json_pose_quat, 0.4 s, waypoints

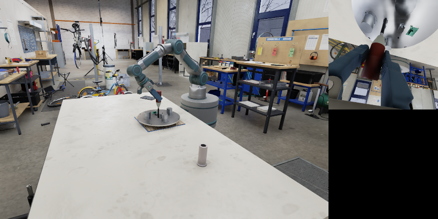R 499 229 180, -64 -1 -77, 0 -100 1, 37. Base. Camera 941 1381 530, -37 -87 -33, -92 39 1
{"arm": {"position": [0.499, 0.229, 0.180], "rotation": [0.005, 0.941, 0.000, -0.338], "gripper": 0.037}, "base": [0.000, 0.000, 0.000]}

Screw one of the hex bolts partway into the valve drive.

{"arm": {"position": [0.499, 0.228, 0.180], "rotation": [0.004, 0.941, 0.000, -0.338], "gripper": 0.027}}
